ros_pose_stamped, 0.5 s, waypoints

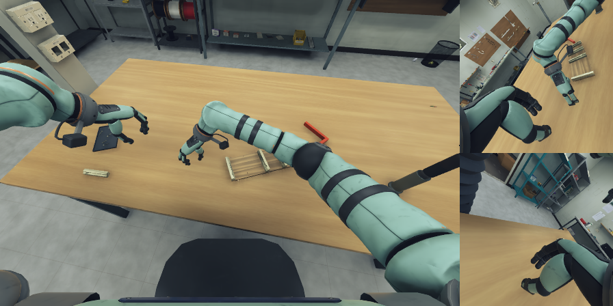R 447 132 80, 0 2 -100, -37 93 2, 29, tips 13 18 104, 18 61 106, 4 60 106. L 422 249 251, 0 0 -100, -82 58 0, 29, tips 13 -19 104, 18 -60 105, 4 -60 105. Base. Head 0 48. Camera 145 0 580, 55 0 -83, 0 -100 0
right_pose: {position: {x: 0.4467, y: 0.1320, z: 0.0804}, orientation: {x: -0.188, y: 0.982, z: 0.009, w: 0.000}}
right_gripper: {position: 0.0295}
right_thumb: {thumb_x: 0.0126, thumb_y: 0.0183, thumb_z: 0.1044}
right_index: {index_x: 0.0179, index_y: 0.0606, index_z: 0.1057}
right_middle: {middle_x: 0.0039, middle_y: 0.0601, middle_z: 0.1056}
left_pose: {position: {x: 0.4217, y: 0.2494, z: 0.2512}, orientation: {x: -0.460, y: 0.888, z: 0.000, w: 0.002}}
left_gripper: {position: 0.0290}
left_thumb: {thumb_x: 0.0129, thumb_y: -0.0185, thumb_z: 0.1041}
left_index: {index_x: 0.0179, index_y: -0.0601, index_z: 0.1050}
left_middle: {middle_x: 0.0040, middle_y: -0.0601, middle_z: 0.1053}
base: {forward: 0.0000, left: 0.0000, turn_left: 0.000}
head: {pan: 0.001, tilt: 0.838}

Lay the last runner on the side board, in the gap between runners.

right_pose: {position: {x: 0.4461, y: 0.1325, z: 0.0805}, orientation: {x: -0.183, y: 0.983, z: 0.004, w: 0.003}}
right_gripper: {position: 0.0292}
right_thumb: {thumb_x: 0.0128, thumb_y: 0.0181, thumb_z: 0.1044}
right_middle: {middle_x: 0.0039, middle_y: 0.0602, middle_z: 0.1055}
left_pose: {position: {x: 0.4207, y: 0.2514, z: 0.2512}, orientation: {x: -0.459, y: 0.889, z: 0.001, w: 0.003}}
left_gripper: {position: 0.0293}
left_thumb: {thumb_x: 0.0130, thumb_y: -0.0183, thumb_z: 0.1041}
left_index: {index_x: 0.0179, index_y: -0.0602, index_z: 0.1050}
left_middle: {middle_x: 0.0040, middle_y: -0.0603, middle_z: 0.1053}
base: {forward: 0.0076, left: 0.0708, turn_left: 0.224}
head: {pan: 0.000, tilt: 0.838}
